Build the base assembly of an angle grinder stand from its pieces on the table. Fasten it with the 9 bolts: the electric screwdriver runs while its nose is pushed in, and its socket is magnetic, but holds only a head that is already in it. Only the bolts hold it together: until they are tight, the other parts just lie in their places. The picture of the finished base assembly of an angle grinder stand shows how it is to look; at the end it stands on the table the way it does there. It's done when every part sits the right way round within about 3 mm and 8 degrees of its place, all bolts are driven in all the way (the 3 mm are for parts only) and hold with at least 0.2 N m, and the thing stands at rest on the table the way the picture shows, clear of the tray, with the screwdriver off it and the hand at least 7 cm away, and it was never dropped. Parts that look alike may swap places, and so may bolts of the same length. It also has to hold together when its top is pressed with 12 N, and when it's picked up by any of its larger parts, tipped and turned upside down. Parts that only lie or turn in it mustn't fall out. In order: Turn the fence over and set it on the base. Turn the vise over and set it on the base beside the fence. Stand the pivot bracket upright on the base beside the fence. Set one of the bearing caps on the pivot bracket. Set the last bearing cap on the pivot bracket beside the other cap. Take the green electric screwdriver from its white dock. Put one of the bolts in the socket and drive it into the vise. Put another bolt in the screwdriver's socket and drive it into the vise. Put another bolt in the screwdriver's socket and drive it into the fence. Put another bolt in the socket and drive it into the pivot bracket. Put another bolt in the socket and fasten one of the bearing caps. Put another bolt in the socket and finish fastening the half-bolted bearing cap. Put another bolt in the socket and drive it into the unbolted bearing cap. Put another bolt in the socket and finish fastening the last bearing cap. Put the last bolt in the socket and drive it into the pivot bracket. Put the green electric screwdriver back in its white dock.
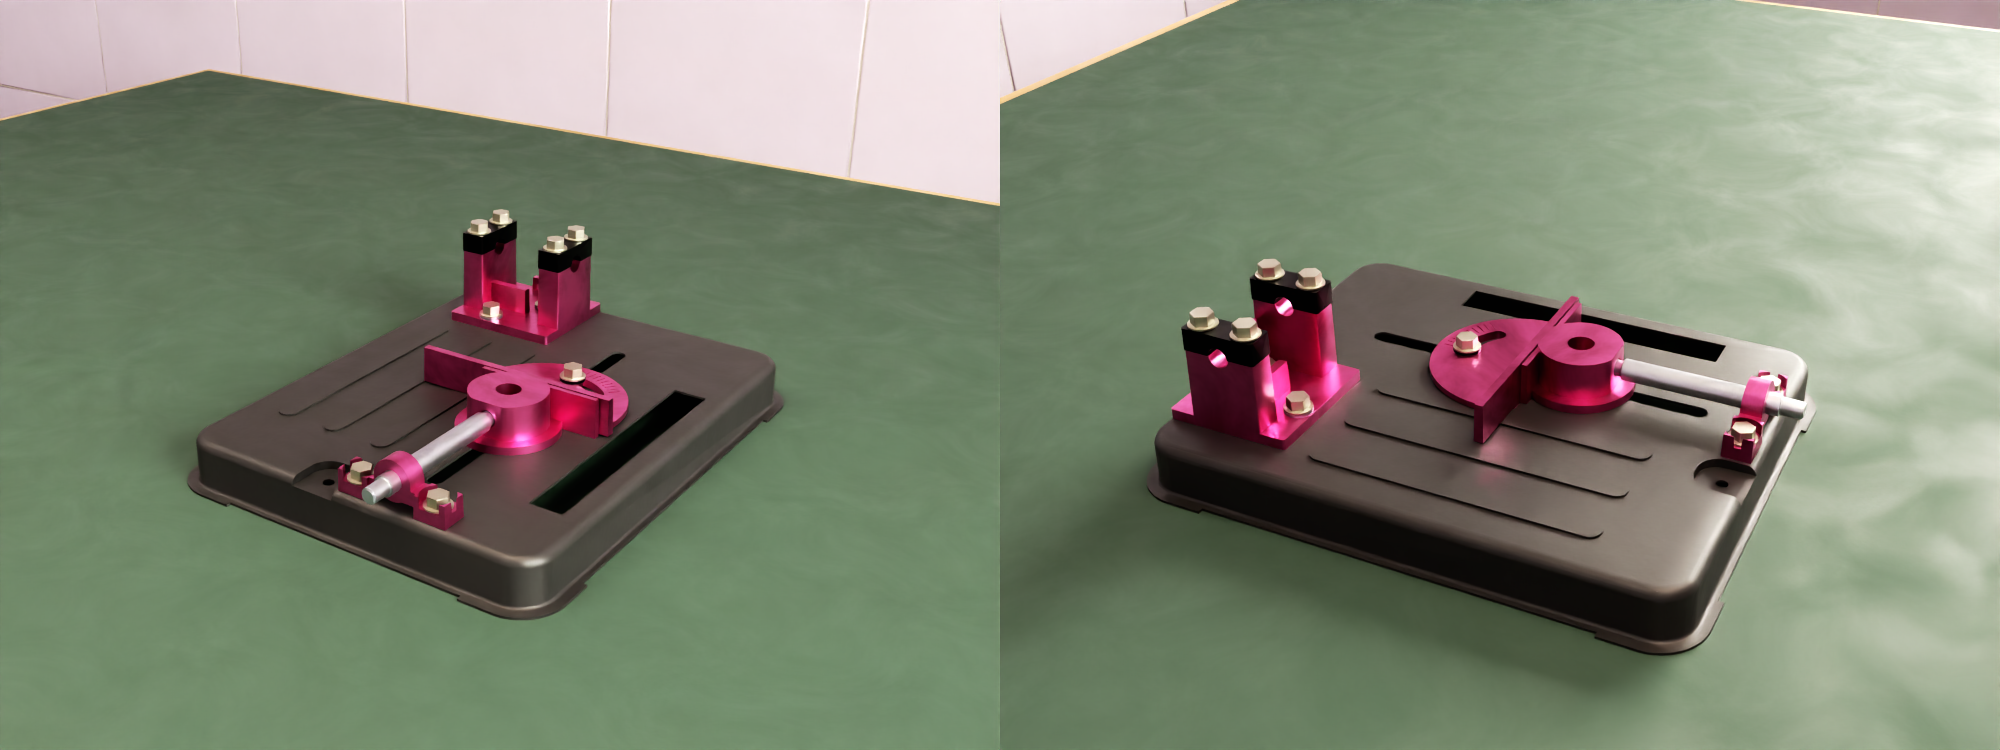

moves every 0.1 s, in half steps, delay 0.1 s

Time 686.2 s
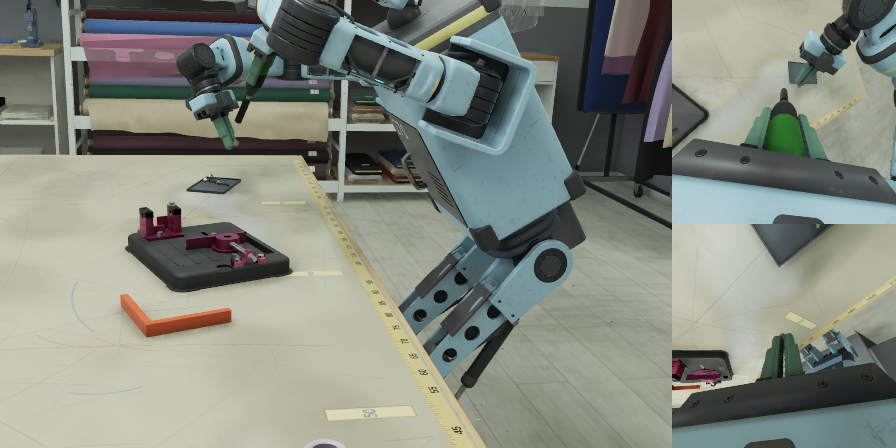C516 R442592718544586474554497584005e472548787 L459549683464582545543472586036e488517582

R511452427490520470500 L500498500
R510466445491514477500
R507480465494510485500
R505492482
R503498494498502498500
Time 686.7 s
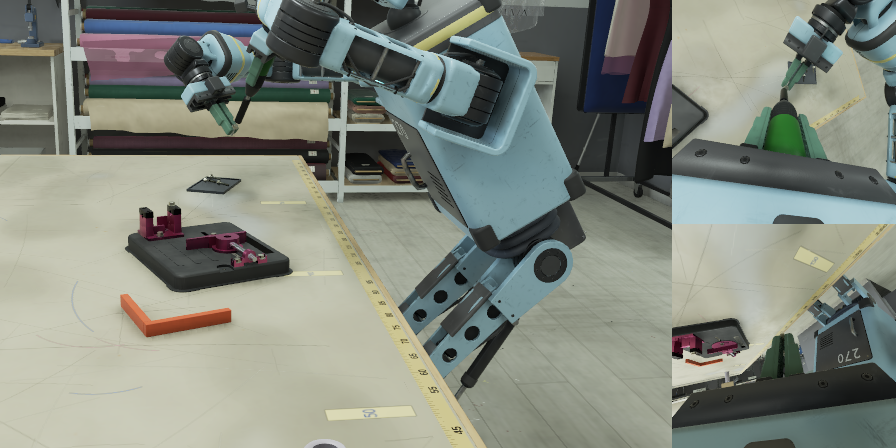C516 R445580701558571459566489574005e466549779 L458549683464581546543471585036e488518582

hold
R500500502
hold
hold
hold
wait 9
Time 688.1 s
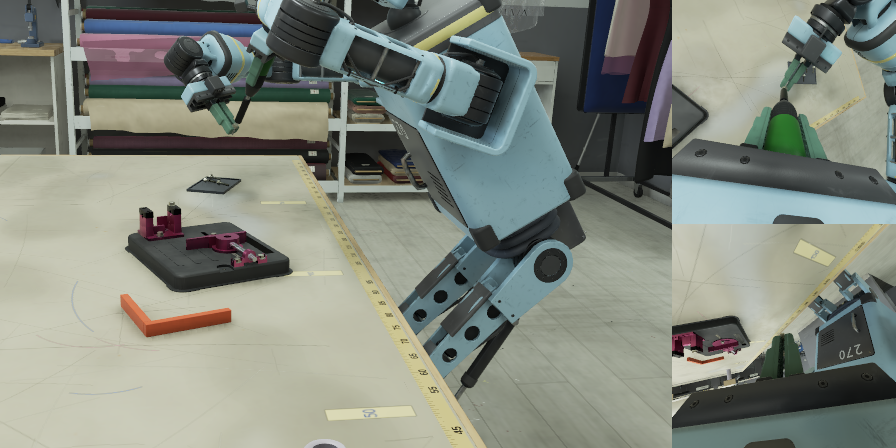C516 R445580700558570458566489574005e466550779 L458549683464581546543471585036e488518582

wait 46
L500500502
L497502506
L497502506
R500498500 L497502504
L498502502
L498504502
